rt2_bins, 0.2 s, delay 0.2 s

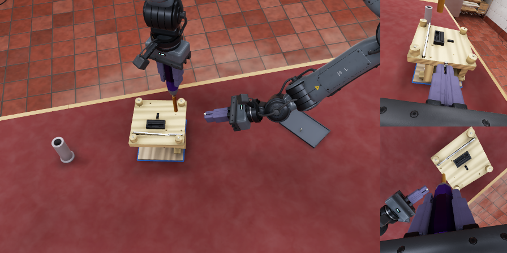R 366 60 371, 0 0 -100, 0 -100 0, 29. L 308 142 171, 31 -88 -37, -94 -35 4, 2. Base. Camera 874 406 1078, -47 -28 -84, -46 89 -4

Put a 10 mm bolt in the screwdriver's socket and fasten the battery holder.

0 128 128 128 128 128 128 203 139 108 126 122 125 127 255 128 128 128
